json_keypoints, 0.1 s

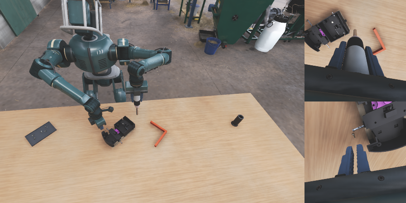R 507 40 72, 0 1 -100, 86 50 0, 8. L 465 267 252, 0 0 -100, 1 100 0, 37. Base. Camera 1007 230 863, -64 15 -75, 16 99 6
{"right": {"points": [506.8, 39.1, 192.0, 494.3, 32.7, 72.0, 518.9, 47.1, 72.0]}, "left": {"points": [466.0, 266.7, 371.9, 465.9, 295.0, 251.9, 465.0, 238.5, 251.9]}, "base": [0.0, 0.0, 0.000]}

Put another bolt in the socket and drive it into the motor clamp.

{"right": {"points": [506.8, 39.0, 191.8, 494.2, 32.5, 71.7, 519.4, 47.3, 71.8]}, "left": {"points": [465.8, 266.5, 373.1, 465.5, 276.6, 253.1, 465.2, 256.6, 253.1]}}
